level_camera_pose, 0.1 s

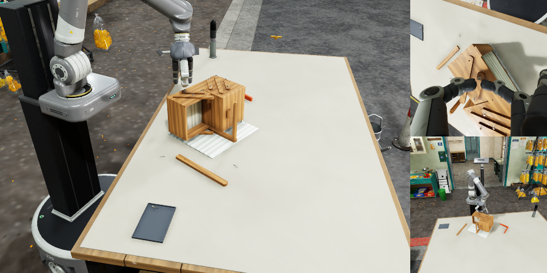R -84 646 1353, 4 93 -35, -11 36 93, 7, tips 0 -16 158, 30 125 157, 0 14 160, -30 124 157. Base. Camera 855, 0 55 84, 100 0 0
R479662588504593465489536593007t500500500i500500500m500500500r500500500 B500500500

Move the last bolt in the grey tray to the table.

R479660588504593465489536593007
